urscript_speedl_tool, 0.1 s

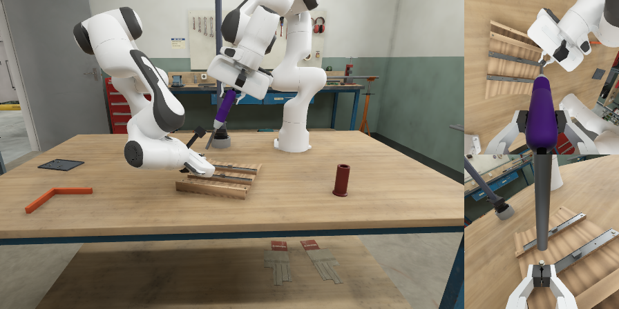R -111 324 887, 52 33 79, 72 32 -61, 2. L -8 119 899, -42 91 -2, -90 -43 -4, 33. Camera 1186, 0 33 94, 100 0 0

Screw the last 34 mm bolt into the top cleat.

speedl(in_tool([0.000, 0.000, 0.000, 0.00, 0.00, 0.00]), a=5) # right
rq_move(255) # right
speedl(in_tool([0.005, 0.005, 0.001, 0.03, -0.01, 0.00]), a=5) # left
rq_move(255) # left
